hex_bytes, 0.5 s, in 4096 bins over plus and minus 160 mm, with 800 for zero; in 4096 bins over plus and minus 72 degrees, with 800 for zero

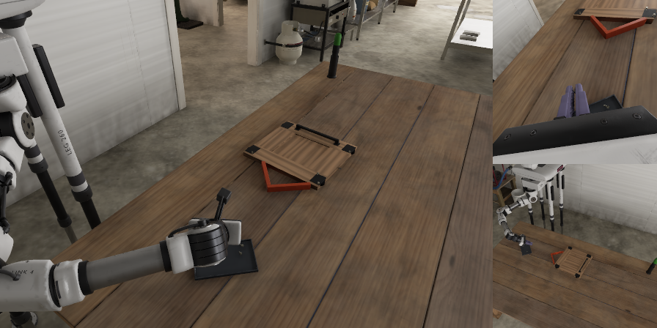R -62 613 571, 3 60 80, 100 1 -5, 5. Base. Camera 672, 0 60 80, 100 0 0

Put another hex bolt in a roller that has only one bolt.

B2481CA9A5A5689A69F55800800800
